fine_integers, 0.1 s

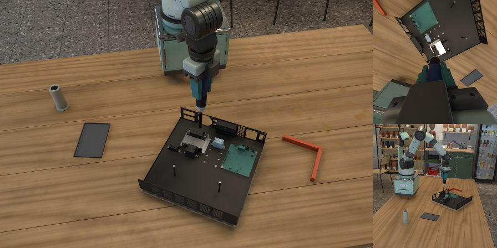R 402 -35 255, 1 1 -100, 63 -78 0, 32. Camera 1050 -163 892, -64 8 -76, 15 99 -2
40249,-3467,25533,-29597,-10408,-239,3232

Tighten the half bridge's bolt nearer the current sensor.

39682,-4379,25733,-30805,-6058,-246,2248
